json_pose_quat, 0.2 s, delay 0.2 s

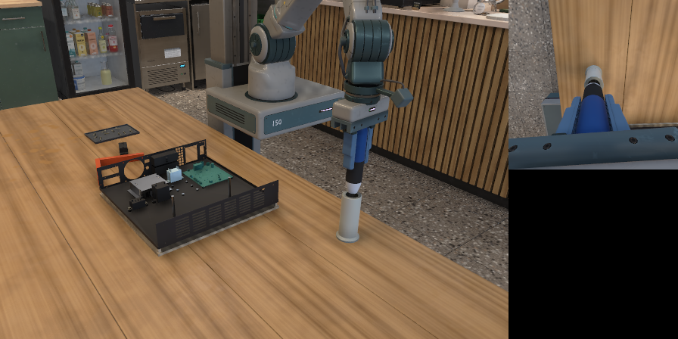R 612 -230 938, 1 0 -100, 7 -100 0, 33. Base. Camera 1146 -868 1304, -72 54 -43, 59 81 0
{"arm": {"position": [0.612, -0.230, 0.938], "rotation": [0.000, 0.999, 0.035, 0.003], "gripper": 0.033}, "base": [0.000, 0.000, 0.000]}

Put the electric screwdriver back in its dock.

{"arm": {"position": [0.611, -0.230, 0.924], "rotation": [0.002, 0.999, 0.035, 0.001], "gripper": 0.023}}
